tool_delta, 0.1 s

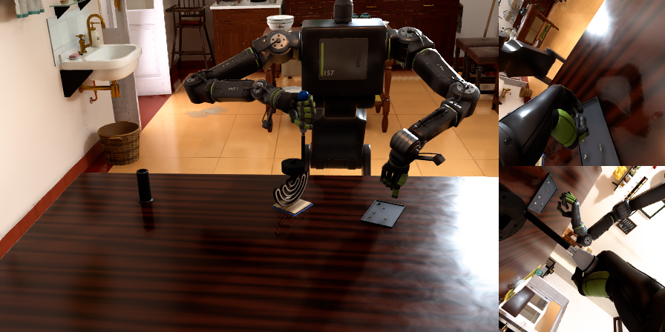R 146 529 1509, 9 8 -99, 99 13 10, 0, tips 35 63 103, 20 36 69, 5 35 69, -9 31 66, -21 29 63. L 413 781 1505, -21 97 -10, -27 -15 -95, 0, tips 17 -36 106, 19 -58 108, 7 -44 74, -10 -40 66, -22 -39 60. Base. Camera 828, -1 40 92, 100 4 0

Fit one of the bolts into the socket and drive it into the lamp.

R503501501500501500500t499502499i501508488m500510487r499509487l500510484 L500500500500500500500t500500500i500501499m500500500r500500500l500500500 B500500500
